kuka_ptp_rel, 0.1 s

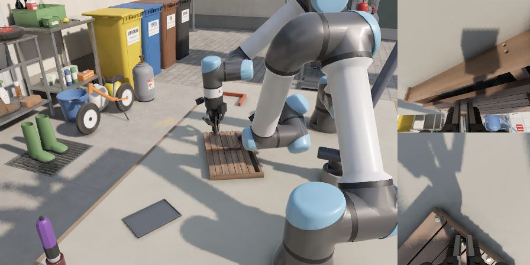R joints 20 18 115 129 94 42, 489 -142 814, -5 -10 -99, -37 -92 11, 6. L joints 60 35 121 194 121 34, 360 -110 811, 71 -20 -68, 26 97 -1, 8. Camera 72 1046 1454, 34 -82 -47, -93 -38 -2

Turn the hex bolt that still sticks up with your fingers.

R: PTP_REL {A1 -0.08, A2 0.03, A3 -0.09, A4 -0.10, A5 -0.35, A6 3.77}
R: GRIP(0.0)
L: GRIP(8.5)
